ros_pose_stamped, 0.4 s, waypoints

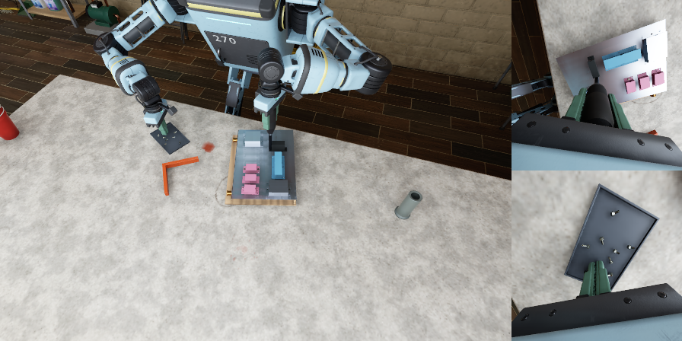R 456 -195 15, 0 2 -100, 98 17 0, 2. L 430 243 177, 1 1 -100, 97 -23 0, 37. Base. Camera 1094 458 857, -55 -23 -81, -34 94 -3
right_pose: {position: {x: 0.4561, y: -0.1947, z: 0.0152}, orientation: {x: -0.643, y: -0.766, z: -0.009, w: 0.008}}
right_gripper: {position: 0.0017}
left_pose: {position: {x: 0.4301, y: 0.2431, z: 0.1774}, orientation: {x: -0.783, y: -0.622, z: -0.005, w: 0.001}}
left_gripper: {position: 0.0372}
base: {forward: 0.0000, left: 0.0000, turn_left: 0.000}

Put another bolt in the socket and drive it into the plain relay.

right_pose: {position: {x: 0.4577, y: -0.1859, z: 0.0264}, orientation: {x: -0.691, y: -0.722, z: -0.027, w: 0.026}}
right_gripper: {position: 0.0000}
left_pose: {position: {x: 0.4305, y: 0.2427, z: 0.1823}, orientation: {x: -0.783, y: -0.621, z: -0.006, w: 0.002}}
left_gripper: {position: 0.0273}
base: {forward: 0.0000, left: -0.0001, turn_left: 0.000}
